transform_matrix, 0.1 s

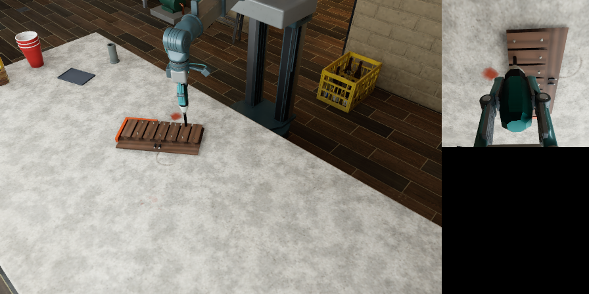R 774 256 163, -3 -1 -100, 80 60 -3, 33. Base. Camera 1465 1122 936, -52 -51 -68, -70 72 0
matrix: -0.600 0.800 -0.028 0.774 0.800 0.600 -0.015 0.256 0.005 -0.031 -1.000 0.163; gripper: 0.033
base: 0.000 0.000 0.000

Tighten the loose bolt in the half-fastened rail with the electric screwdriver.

matrix: -0.599 0.783 -0.166 0.795 0.801 0.588 -0.113 0.272 0.009 -0.201 -0.980 0.160; gripper: 0.015
